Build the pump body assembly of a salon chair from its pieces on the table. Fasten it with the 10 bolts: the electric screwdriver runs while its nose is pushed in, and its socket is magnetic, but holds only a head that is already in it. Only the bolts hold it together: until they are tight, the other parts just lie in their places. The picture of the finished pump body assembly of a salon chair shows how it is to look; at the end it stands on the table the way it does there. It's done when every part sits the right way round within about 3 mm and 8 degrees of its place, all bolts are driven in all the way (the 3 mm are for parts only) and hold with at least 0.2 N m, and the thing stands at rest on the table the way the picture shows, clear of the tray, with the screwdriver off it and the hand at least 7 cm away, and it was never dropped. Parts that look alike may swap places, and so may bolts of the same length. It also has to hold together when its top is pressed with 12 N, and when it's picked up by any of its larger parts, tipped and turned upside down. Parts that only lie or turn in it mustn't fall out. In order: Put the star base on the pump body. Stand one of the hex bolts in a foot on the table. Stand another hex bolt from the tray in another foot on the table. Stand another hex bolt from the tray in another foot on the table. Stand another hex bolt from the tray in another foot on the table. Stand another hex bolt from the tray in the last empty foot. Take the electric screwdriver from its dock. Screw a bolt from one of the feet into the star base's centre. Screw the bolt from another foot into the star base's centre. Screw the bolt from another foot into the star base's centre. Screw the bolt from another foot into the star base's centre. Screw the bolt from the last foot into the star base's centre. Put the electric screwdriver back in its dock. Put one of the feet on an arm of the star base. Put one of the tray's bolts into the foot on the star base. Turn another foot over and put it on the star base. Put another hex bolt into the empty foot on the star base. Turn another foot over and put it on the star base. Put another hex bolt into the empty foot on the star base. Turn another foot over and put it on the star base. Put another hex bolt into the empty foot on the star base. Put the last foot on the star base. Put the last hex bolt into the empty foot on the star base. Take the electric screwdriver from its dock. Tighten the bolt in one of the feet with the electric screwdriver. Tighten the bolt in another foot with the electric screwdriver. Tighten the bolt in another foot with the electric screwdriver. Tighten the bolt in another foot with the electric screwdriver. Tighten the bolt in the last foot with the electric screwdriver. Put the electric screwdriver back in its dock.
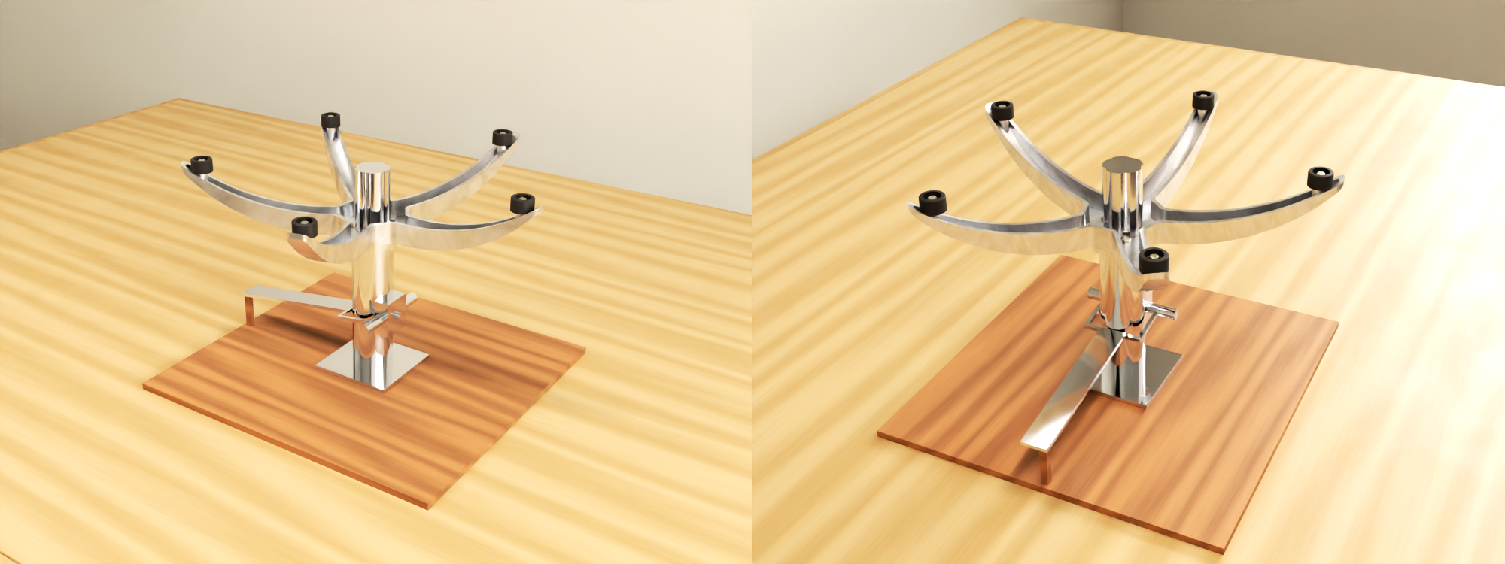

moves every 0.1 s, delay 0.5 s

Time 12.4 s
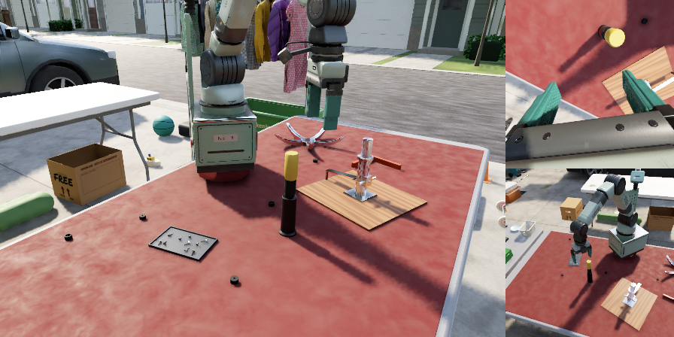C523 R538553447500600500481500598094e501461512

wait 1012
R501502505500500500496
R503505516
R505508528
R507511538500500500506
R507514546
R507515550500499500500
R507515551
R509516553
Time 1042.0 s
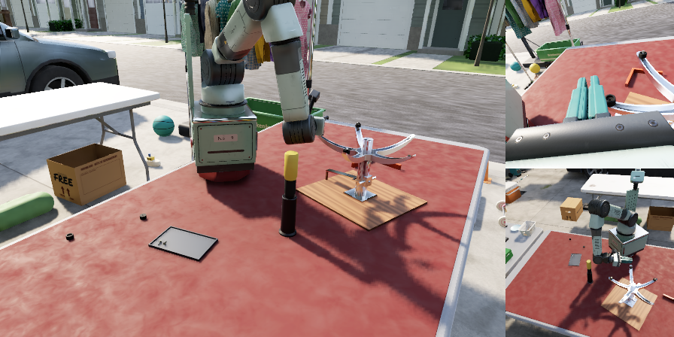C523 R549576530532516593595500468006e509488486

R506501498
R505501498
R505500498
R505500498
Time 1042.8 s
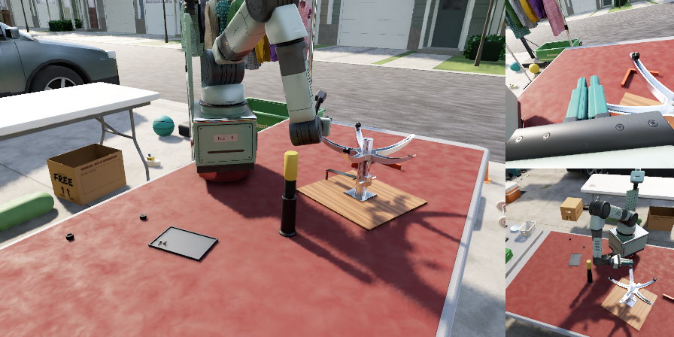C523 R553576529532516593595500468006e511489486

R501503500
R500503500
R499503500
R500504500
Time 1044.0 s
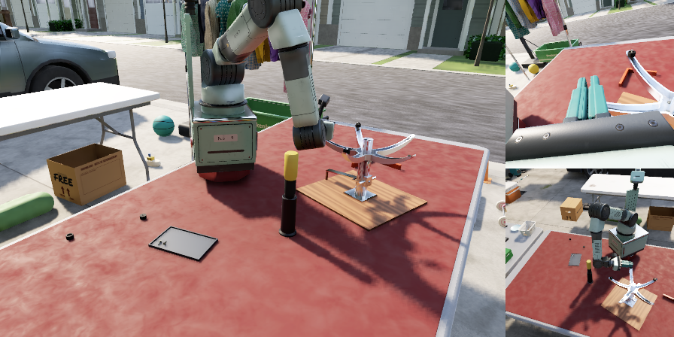C523 R555578528532515594595500468006e512492485

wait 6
R499499501
hold
hold
hold
hold
hold
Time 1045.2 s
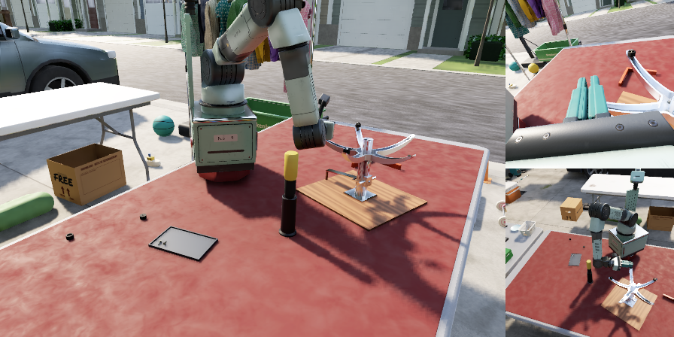C523 R555578528532516593595500468006e512491485

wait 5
R500502500
R500503500
R500504500
R500503500
hold
hold
hold
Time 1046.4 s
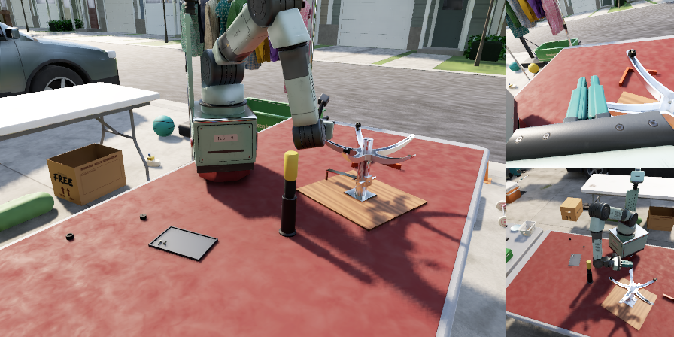C523 R555578528532516593595500468006e512491485

hold
hold
R500500500500500500515
R500500500500500500508
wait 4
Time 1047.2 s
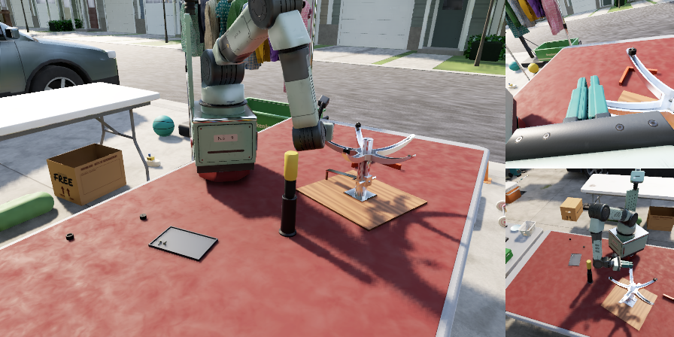C523 R555579528532516593595500468006e512492485

hold
hold
hold
hold
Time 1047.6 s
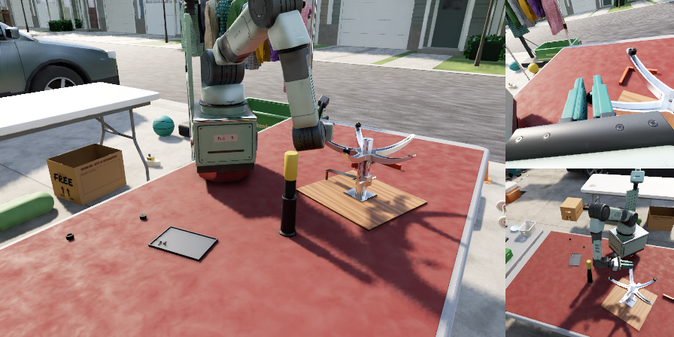C523 R555579528532516593595500468014e512492485

hold
hold
hold
hold
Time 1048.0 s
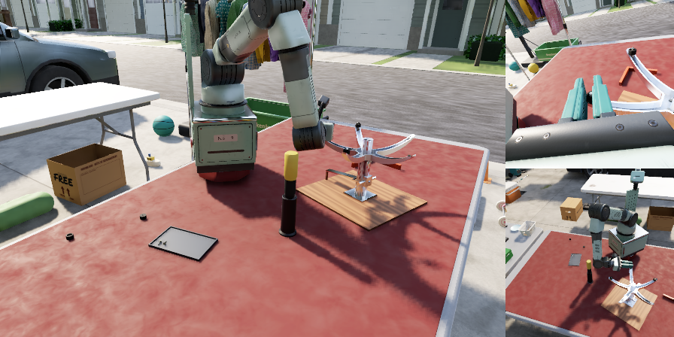C523 R555579528532516593595500468014e512492485

hold
hold
hold
hold
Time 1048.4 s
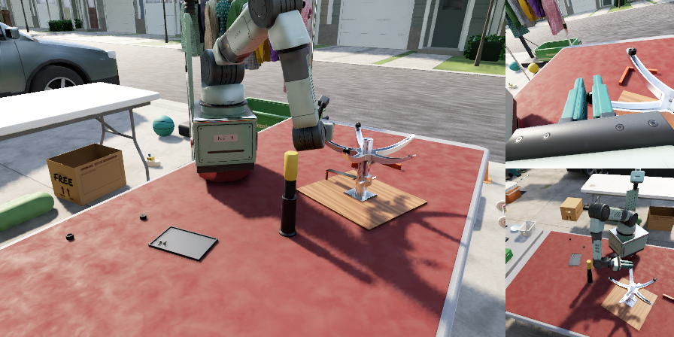C523 R555579528532516593595500468014e512492485

hold
hold
hold
hold
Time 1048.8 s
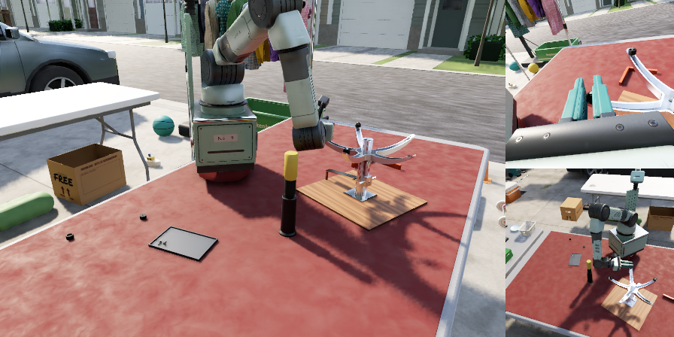C523 R555579528532516593595500468014e512492485

hold
hold
hold
hold
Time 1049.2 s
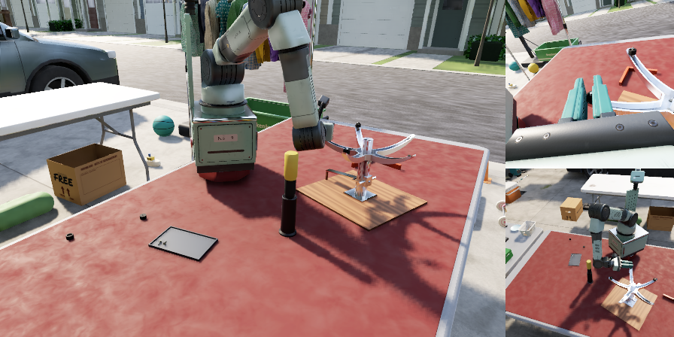C523 R555579528532516593595500468014e512492485

hold
hold
hold
hold
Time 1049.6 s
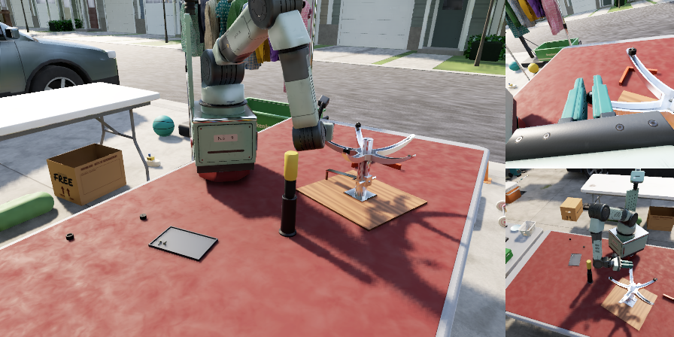C523 R555579528532516593595500468014e512492485

hold
hold
hold
hold
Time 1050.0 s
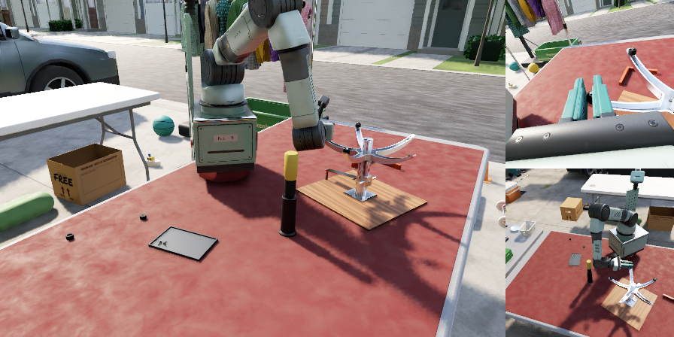C523 R555579528532516593595500468014e512492485

hold
hold
hold
hold
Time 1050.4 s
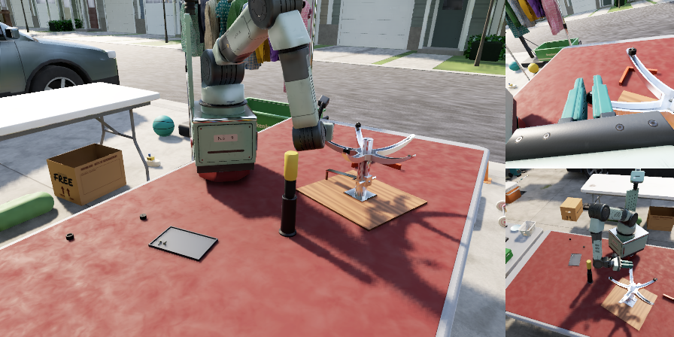C523 R555579528532516593595500468014e512492485

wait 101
R500497500
R500492500
R496489499
R489488496500499500522
R479490492499498500500
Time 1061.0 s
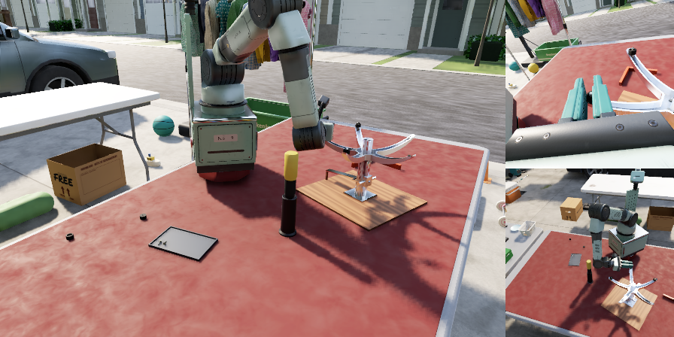C523 R555579528532516593595500468014e512492485

R470492489499497500500
R461496486498496500500
R454499483498495500500
R451500482498495500500
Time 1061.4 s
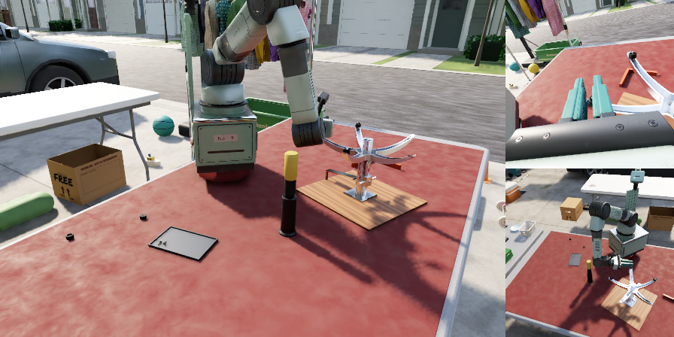C523 R554576528532516593595500468014e512490486

R449500482498495500500
R447500481498495501500
R447501480498495501500
R447502480498495500500e476501493
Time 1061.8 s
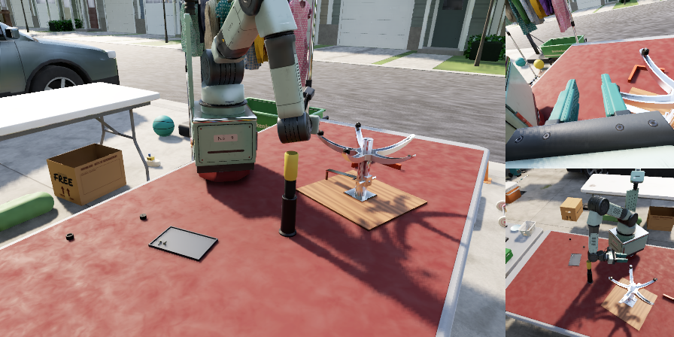C523 R540573523528519594596500472036e506486486

R448503482498494500500
R447505482498494500500
R447507482498495501500
R447509482498495501500
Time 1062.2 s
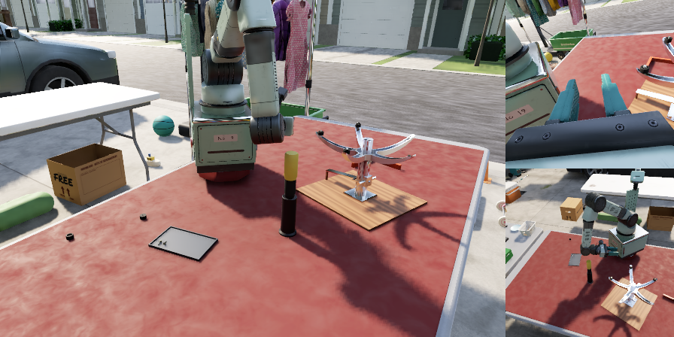C523 R519573515521521595598500478036e497484484

R449510482498495500500
R449513482498495500500e478513490
R449515483498495500500
R451518482498495501500
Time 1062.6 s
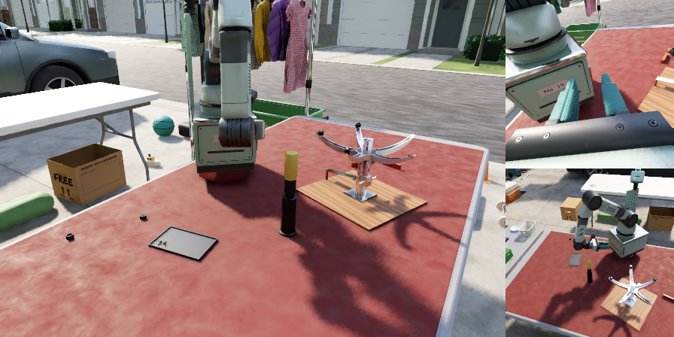C523 R497575507515524596599499485036e488485482

R452521481498495501500
R453524481498495500500
R453526482498495500500
R456527484498495501500e479528490
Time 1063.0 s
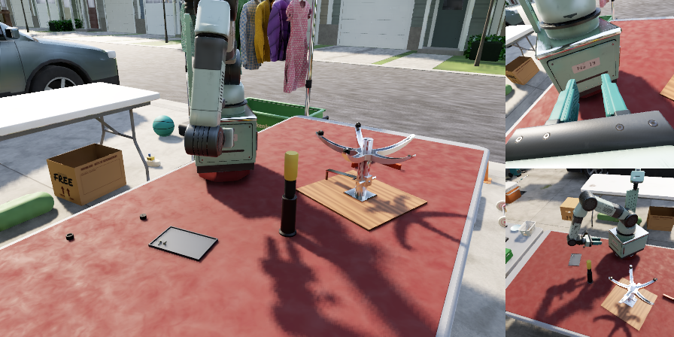C523 R476579499509527596600499491036e479489478

R458530484497495501500
R458533484497496500500
R459534485498496500500
R460536486498496500500
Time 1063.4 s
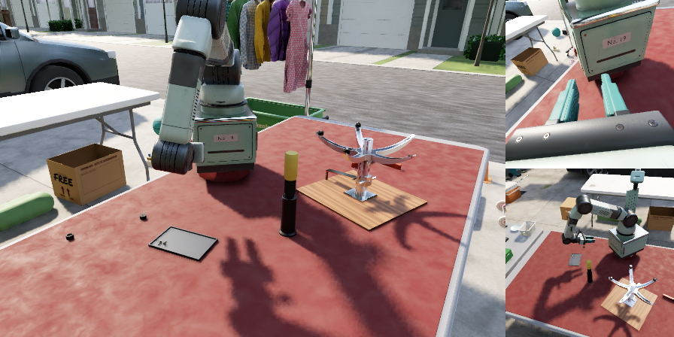C523 R456588491503529596600499497036e471498473

R464536486498496500500
R470537488498497500500
R477536492499497500500
R486531495499498500500
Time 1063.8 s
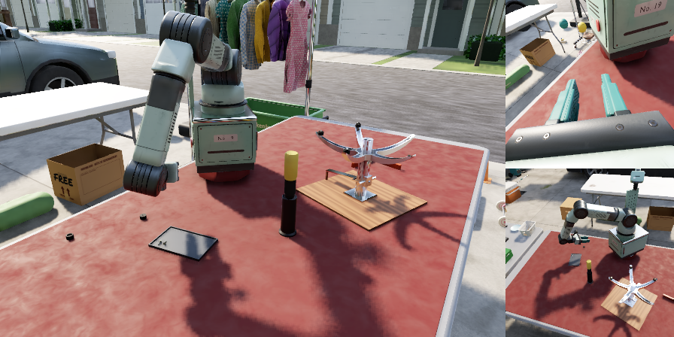C523 R438600484497532595600499503036e463511468

R493525497
R498517498
R500510499
R501505499
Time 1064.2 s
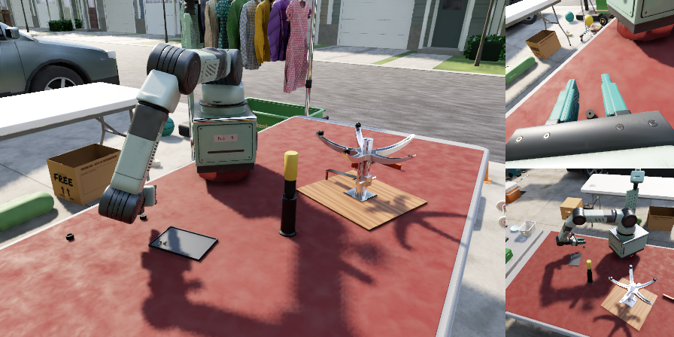C523 R425614479493534594600500507036e455528466

hold
hold
hold
hold
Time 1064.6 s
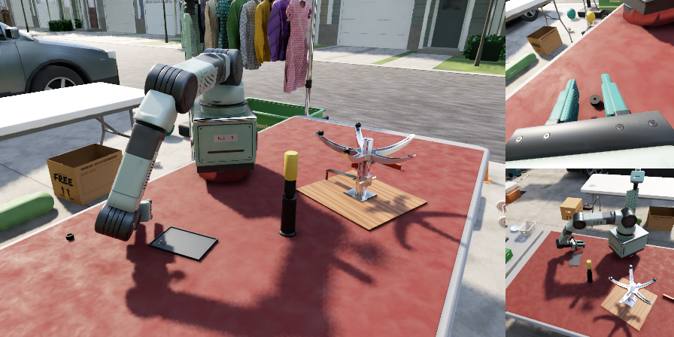C523 R422623478492534594600500509036e453539466

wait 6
R500501500500500500491
R500504501
R501507501
R501509501
R501510500
R501509500
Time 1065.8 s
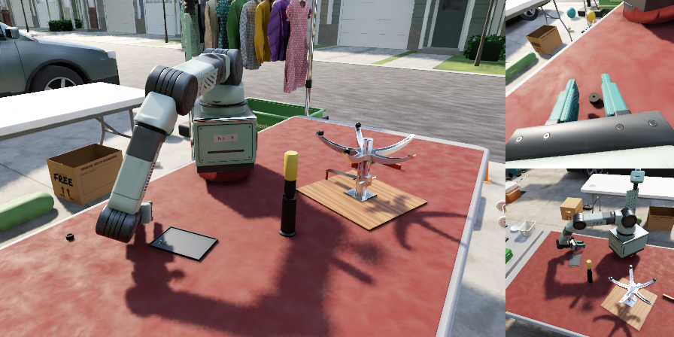C523 R422624478492534594600500509036e453540466

R501507500
R501505500
hold
R500501500
